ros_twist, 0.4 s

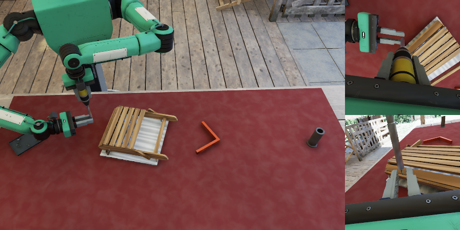R 506 -90 116, 3 99 -10, 100 -3 0, 16. L 506 -82 262, -1 0 -100, 3 100 0, 34. Base. Camera 1401 -94 1136, -58 27 -77, 41 91 1

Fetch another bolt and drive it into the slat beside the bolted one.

right_twist: {linear: {x: 0.000, y: 0.000, z: 0.000}, angular: {x: 0.00, y: 0.00, z: 0.00}}
right_gripper: {position: 0.016}
left_twist: {linear: {x: 0.000, y: -0.002, z: 0.037}, angular: {x: 0.00, y: 0.00, z: 0.00}}
left_gripper: {position: 0.000}
cmd_vel: {linear: {x: 0.000, y: 0.000}, angular: {z: 0.000}}
